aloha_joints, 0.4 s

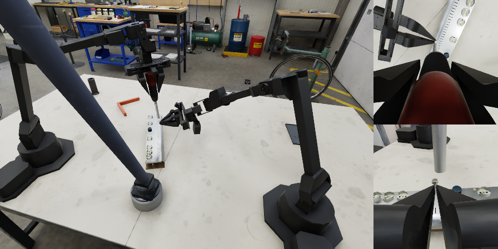R joints 50 29 98 88 56 59, 268 42 106, -36 86 -37, 92 39 0, 2. L joints 62 17 63 2 96 103, 266 66 251, 0 -8 -100, -65 76 -7, 34. Camera -310 -211 571, 77 20 -60, 26 -97 1
[1.082, 0.290, 1.096, 0.038, 1.680, 1.793, 0.52, 0.875, 0.512, 1.703, 1.529, 0.974, 1.032, 0.03]

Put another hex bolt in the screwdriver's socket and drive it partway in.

[1.082, 0.290, 1.094, 0.038, 1.685, 1.794, 0.36, 0.875, 0.512, 1.692, 1.523, 0.974, 1.052, 0.00]
